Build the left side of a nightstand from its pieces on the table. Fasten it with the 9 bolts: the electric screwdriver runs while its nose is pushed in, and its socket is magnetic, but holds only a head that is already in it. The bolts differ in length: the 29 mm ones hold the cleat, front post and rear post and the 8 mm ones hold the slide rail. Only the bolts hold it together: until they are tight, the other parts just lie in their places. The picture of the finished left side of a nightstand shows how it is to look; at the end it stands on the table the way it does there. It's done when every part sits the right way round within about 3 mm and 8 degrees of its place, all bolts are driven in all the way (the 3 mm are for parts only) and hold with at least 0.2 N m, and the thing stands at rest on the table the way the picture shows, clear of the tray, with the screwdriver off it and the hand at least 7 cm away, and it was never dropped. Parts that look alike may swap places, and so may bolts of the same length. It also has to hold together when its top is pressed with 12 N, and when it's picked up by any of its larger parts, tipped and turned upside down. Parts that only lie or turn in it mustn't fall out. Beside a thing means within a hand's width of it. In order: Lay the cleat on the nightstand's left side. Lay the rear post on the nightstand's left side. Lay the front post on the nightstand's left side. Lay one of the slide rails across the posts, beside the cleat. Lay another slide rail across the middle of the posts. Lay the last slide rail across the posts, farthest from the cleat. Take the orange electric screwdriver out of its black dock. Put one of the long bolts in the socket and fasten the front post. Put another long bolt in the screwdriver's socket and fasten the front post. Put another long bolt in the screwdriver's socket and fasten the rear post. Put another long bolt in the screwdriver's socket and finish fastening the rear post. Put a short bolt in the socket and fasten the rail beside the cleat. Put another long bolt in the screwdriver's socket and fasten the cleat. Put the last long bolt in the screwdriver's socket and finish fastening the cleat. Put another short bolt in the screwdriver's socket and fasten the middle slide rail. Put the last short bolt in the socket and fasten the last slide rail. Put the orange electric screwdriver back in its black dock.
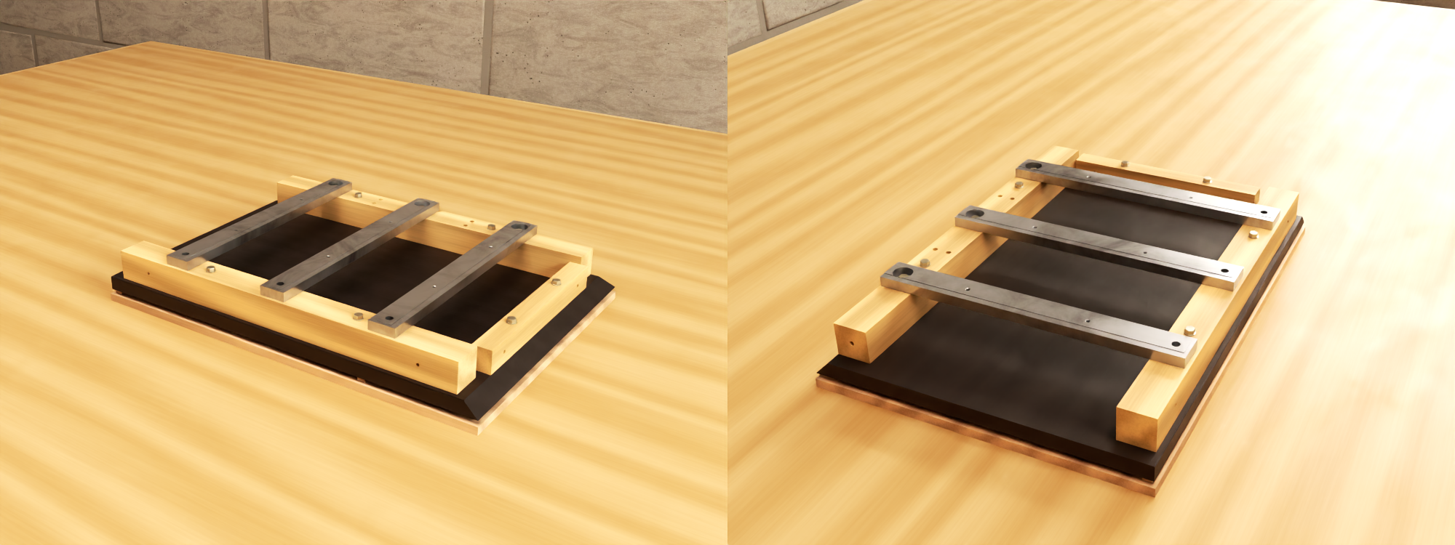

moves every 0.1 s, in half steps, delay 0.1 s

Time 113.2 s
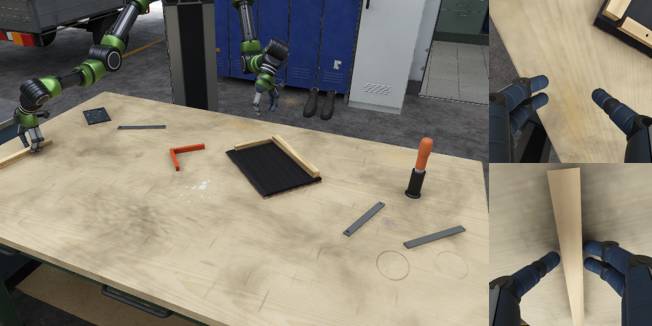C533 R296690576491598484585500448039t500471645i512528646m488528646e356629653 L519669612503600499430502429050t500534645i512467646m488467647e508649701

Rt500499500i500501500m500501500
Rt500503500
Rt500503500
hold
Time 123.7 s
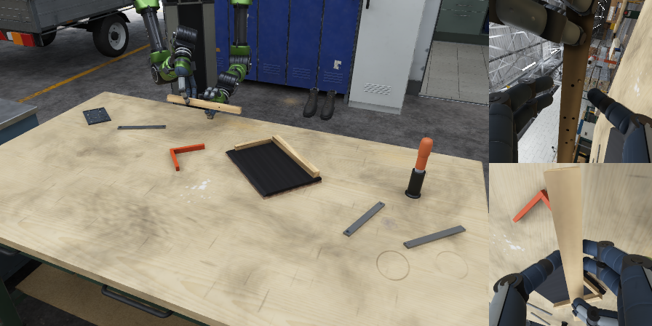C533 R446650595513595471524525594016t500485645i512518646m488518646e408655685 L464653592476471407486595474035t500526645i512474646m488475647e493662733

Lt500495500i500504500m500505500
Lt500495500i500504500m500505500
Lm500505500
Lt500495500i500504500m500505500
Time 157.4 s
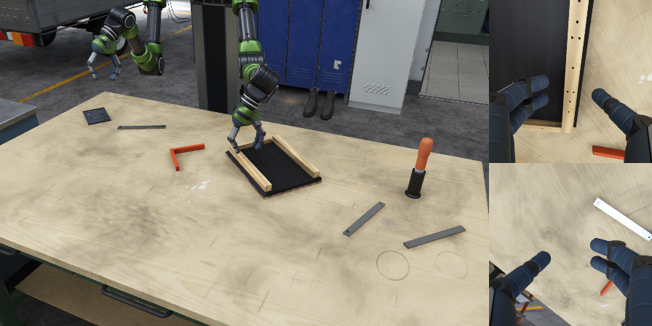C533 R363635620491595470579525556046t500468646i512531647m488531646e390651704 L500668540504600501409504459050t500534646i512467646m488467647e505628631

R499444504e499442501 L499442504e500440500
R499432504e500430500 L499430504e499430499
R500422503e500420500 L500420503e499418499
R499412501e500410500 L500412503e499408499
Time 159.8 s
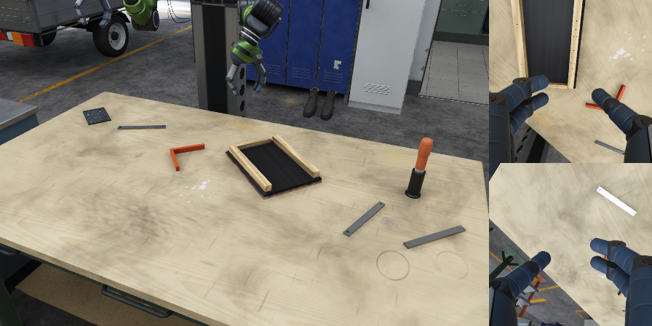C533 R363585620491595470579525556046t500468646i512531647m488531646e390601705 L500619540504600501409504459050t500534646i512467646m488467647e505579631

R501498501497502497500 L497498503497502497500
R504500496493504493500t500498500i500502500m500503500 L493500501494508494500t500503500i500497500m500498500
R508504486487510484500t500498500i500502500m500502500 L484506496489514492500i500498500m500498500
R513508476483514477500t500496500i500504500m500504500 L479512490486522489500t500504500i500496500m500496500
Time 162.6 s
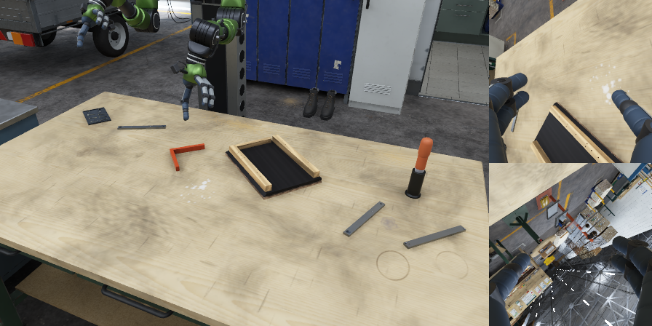C533 R369589588514530406575434490099t500441646i512557647m488557647e389605712 L459630529507566426439562549100t500560646i512442647m488442647e484592647

R480504492483528463500 L442504516484540482500
R479506493484528462500t500495500i500504500m500504500 L442504516484540482500t500504500i500496500m500496500
R477508494484528462500 L441506520484540482500i500497500
R475510494484528462500t500495500i500504500m500504500 L439506521484540482500t500504500i500496500m500496500
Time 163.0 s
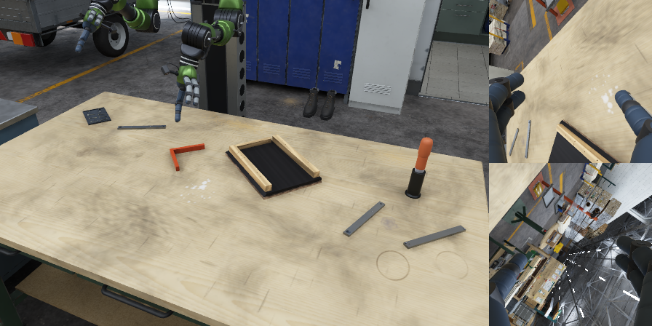C533 R366589586504519402557419487108t500437646i512562647m488562647e389605713 L449631531496560420457572555109t500564646i512438647m488437647e482594650

R475512497484528462500 L439504524484540482500i500497500
R473512499484528462500t500496500i500504500m500504500 L441504526484540482500t500504500i500496500m500496500
R473514502486528463500m500503500 L442506527484540482500
R472516503486528463500t500496500i500504500m500504500 L442508530484540482500t500504500i500496500m500496500
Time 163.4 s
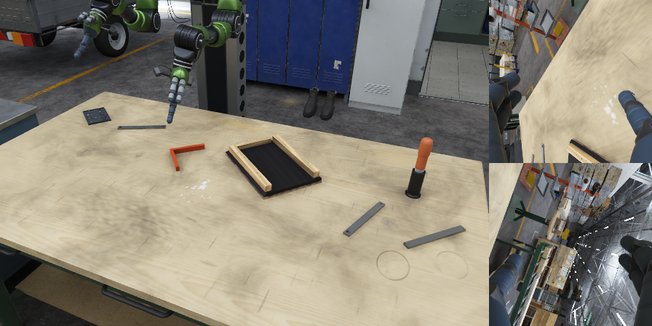C533 R361591585492511401537408487117t500432646i512566647m488566647e389606715 L439632534484554417478580556118t500568646i512433647m488433647e480596653

R470518504486528463500 L442508530486540483500
R470520504487530462500t500496500i500504500m500504500 L442508533486540483500t500504500i500496500m500496500
R470524507487530462500 L444508534487540482500m500498500
R472524509487530462500t500497500i500503500m500503500 L445510536486540480500t500503500i500497500m500497500
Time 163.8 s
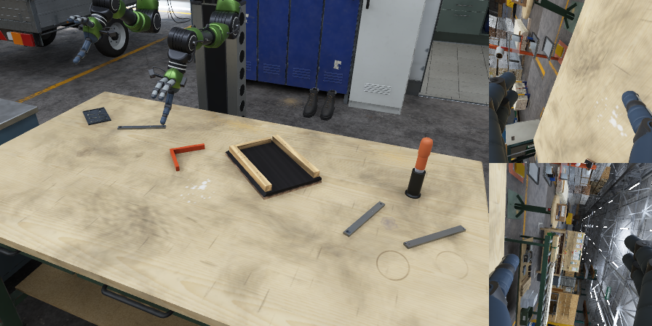C533 R356594585477507403515402490126t500428646i512571647m488571647e389606716 L430634539471549418498585552126t500573646i512429646m488428647e479597656

R472526511487530462500i500502500m500502500 L445508538486540480500
R473526513489528463500 L448510538487538482500m500499500
R482520510493520473500 L462506530490528487500
hold
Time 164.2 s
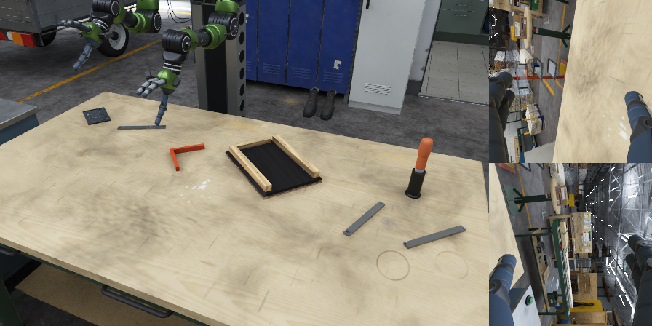C533 R351598587463507407493400495126t500425646i512573647m488574646e389606717 L421635544458547422518588544126t500575646i512426646m488426647e477599659

hold
hold
hold
hold
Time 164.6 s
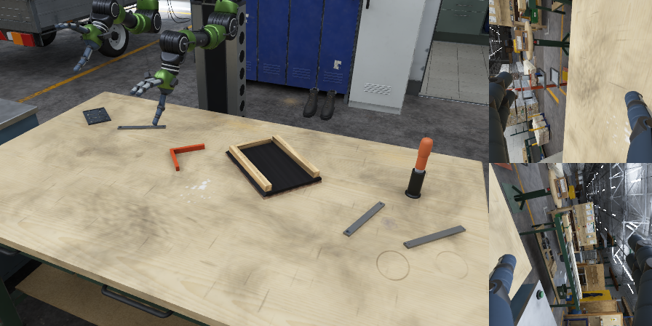C533 R351599587461508408489401497126t500425646i512573647m488574646e389606717 L419636546456546423521589541126t500575646i512426646m488427647e477599660

hold
R497502506499504496500i500501500 L494500509499504499500
R489512509496512484500 L480504520496516493500
R482524513493520473500 L465508533491528486500
R479532516491526466500 L456512541489536483500
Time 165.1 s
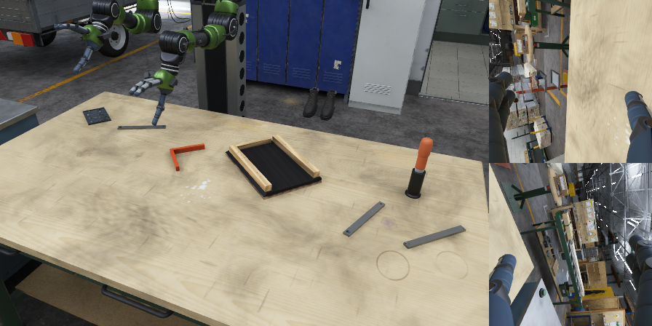C533 R349601588457509410482402499126t500425646i512575647m488574646e389607718 L416636548452547426527588538126t500575646i512426646m488427647e477599660

R477536517490530465500 L454514547487538482500
R477538520490530462500 L455516548487540482500
R477540520490530462500 L455516551486540480500
R479542521490530462500 L458518551486540480500
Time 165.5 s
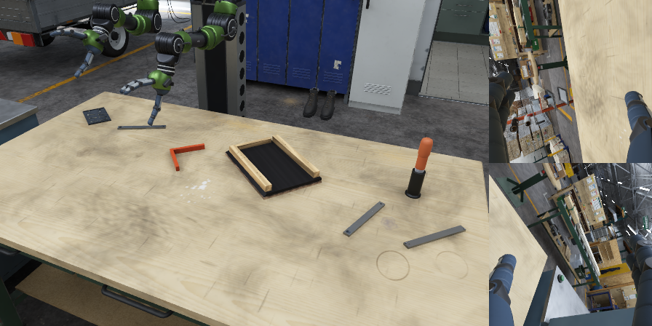C533 R345607590445514418463408509126t500425646i512575647m488574646e389607719 L409639555442547434543587525126t500575646i512426646m488427647e476601664

R480544523491532463500 L458518554487540479500
R482546524493532462500 L462520555489540480500
R486546526493532462500 L463520557489540480500
R487546527493532462500 L465520558489540480500
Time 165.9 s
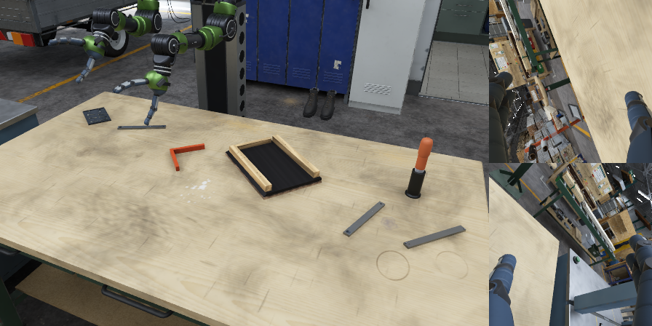C533 R342615594435524428447418521126t500425646i512575647m488574646e389607720 L402642564434550444556583508126t500575646i512426646m488427647e475602667

R490548527493532462500 L466518557489540480500
R490548527493530462500 L469520557489540480500
R493550527493530462500 L472520557487540479500
R494550528494530463500 L473522558487540479500
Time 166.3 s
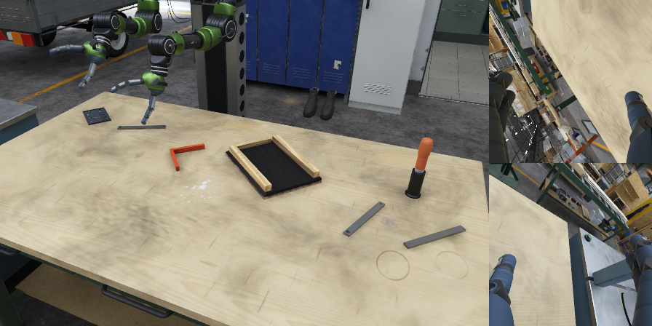C533 R340623598430535438436431534126t500425646i512575647m488574646e389608721 L397646573428555456564576489126t500575646i512426646m488427647e475603670

R497552528494532463500 L476522558487540479500
R500552528494532463500 L479522558489540480500
R503552528496532462500 L482524558489540480500
R504552530496532462500 L483524557487540479500
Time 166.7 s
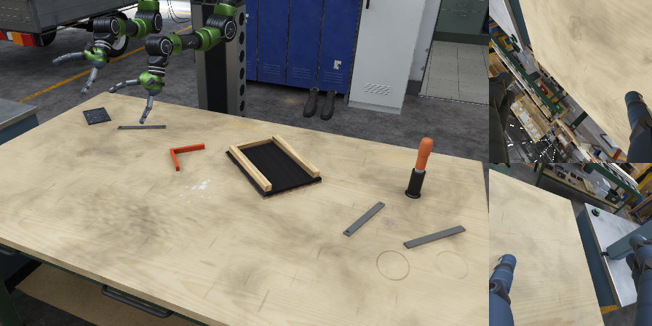C533 R339632603428548450430446548126t500425646i512575647m488574646e390608722 L393650582427560469568567469126t500575646i512426646m488427647e475604674

R507552530496532462500 L486524557489538477500
R510552530496532462500 L489524557489538477500
R511550528496532462500 L492524554489538477500
R516550530496532462500 L493524555489540477500
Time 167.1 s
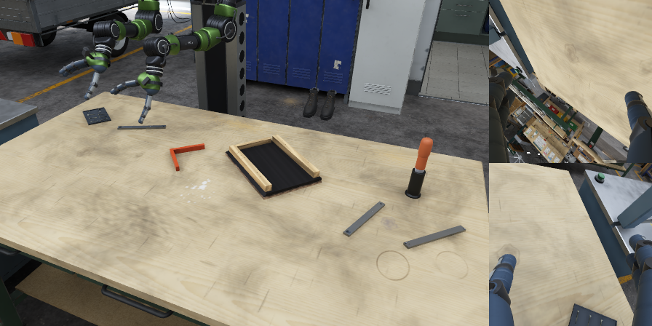C533 R341641607432562461430462561126t500425646i512575647m488574646e390608723 L391654591429568480567556451126t500575646i512426646m488427647e475605677

R517550528496532462500 L495522554487540479500
R519548530497532463500 L497524554489540477500
R520548528497532463500 L500524554489538477500
R524548527497532463500 L503524554489538477500
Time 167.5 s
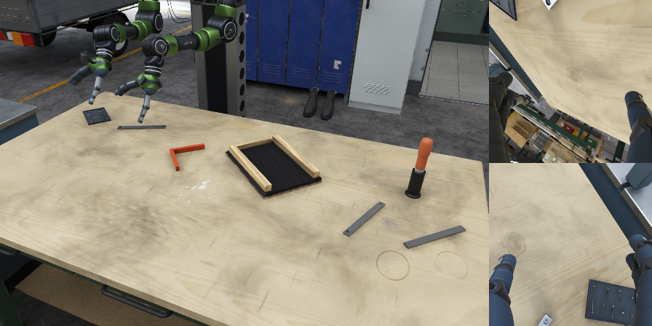C533 R343649612440575471436478574126t500425646i512575647m488574646e390609724 L390658600435575490561544434126t500575646i512426646m488427647e475606680

R526548525497534463500 L504524552489538477500
R528546525497534463500 L506522548489538477500
R528544525498532462500 L507522547489538477500
R530542524498532462500 L511522545489538477500
